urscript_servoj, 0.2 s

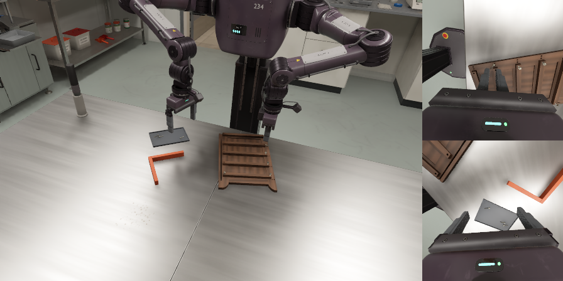R joints 102 33 -118 105 -67 4 -90, 454 -143 860, 0 -1 -100, 94 -35 0, 110. L joints 85 48 -109 121 -72 -14 74, 353 170 814, -1 0 -100, 100 5 -1, 14. Torso joints 711. Base. Camera 1314 248 1490, -76 -24 -60, -33 94 4
servoj([1.7757, 0.5818, -2.0556, 1.8240, -1.1654, 0.0726, -1.5724]) # right
rq_move(1) # right
servoj([1.4901, 0.8304, -1.9071, 2.1098, -1.2542, -0.2401, 1.2932]) # left
rq_move(222) # left
set_torso([0.711])
set_base([0.000, 0.000, 0.0000])

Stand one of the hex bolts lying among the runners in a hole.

servoj([1.7764, 0.5836, -2.0561, 1.8295, -1.1635, 0.0652, -1.5699]) # right
servoj([1.4829, 0.8343, -1.9123, 2.1054, -1.2468, -0.2555, 1.2926]) # left
set_base([0.000, 0.000, -0.0001])
